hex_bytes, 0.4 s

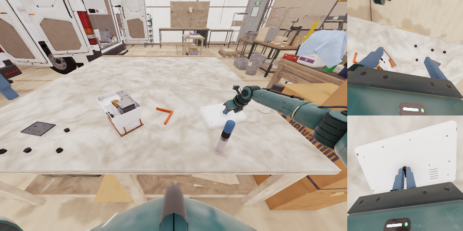R 325 445 569, -15 88 45, 95 0 31, 8. L -468 145 256, 0 100 0, -100 0 0, 110. Base. Head 0 40. Camera 524, 0 64 77, 100 0 0

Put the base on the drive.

8427FE7837F27FF81AFFF800800800800800800000800800800800800
